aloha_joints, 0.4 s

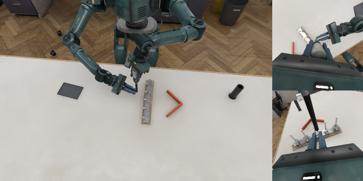R joints 62 26 -80 78 -56 29 -66, 541 61 120, 18 91 -38, 98 -19 0, 9. L joints 96 26 -81 82 91 -88 9, 550 74 280, 17 -19 -97, -74 -68 0, 32. Torso joints 369. Base. Camera 1078 169 1035, -51 -9 -86, -12 99 -3
[1.670, 0.451, -1.408, 1.427, 1.584, -1.529, 0.156, 0.29, 1.078, 0.457, -1.405, 1.365, -0.969, 0.511, -1.160, 0.08, 0.369, 0.000, 0.000, 0.000]

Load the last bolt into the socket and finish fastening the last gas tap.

[1.702, 0.386, -1.457, 1.193, 1.565, -1.512, 0.211, 0.00, 1.071, 0.532, -1.388, 1.425, -0.959, 0.531, -1.166, 0.09, 0.365, 0.000, 0.000, 0.000]
